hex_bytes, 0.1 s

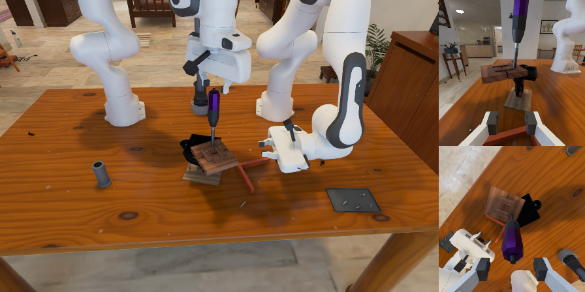R -8 319 664, -4 100 -9, -76 3 65, 56. L 152 535 650, -100 0 -7, -7 0 100, 34. Camera 669, 1 63 78, 100 -1 0

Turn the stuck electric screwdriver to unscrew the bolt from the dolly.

8017FE83D7F88047794E08008007FF80080080093F
